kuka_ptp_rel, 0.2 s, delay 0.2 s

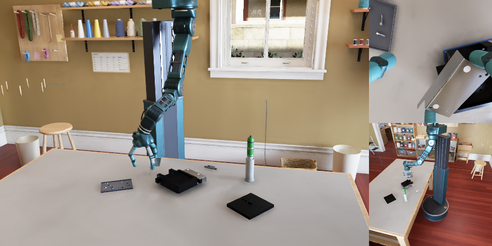R joints 63 26 57 -33 -74 -102, 247 -419 877, 7 8 -99, 69 72 11, 107, tips 0 -58 153, 56 32 153, -54 31 152. Torso joints 840. Base. Camera 1472 -1306 1548, -70 65 -30, 69 73 -3

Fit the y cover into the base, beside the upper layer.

PTP_REL {A1 -0.95, A2 0.35, A3 -1.26, A4 -0.37, A5 -4.49, A6 8.31}
GRIP(104.1)
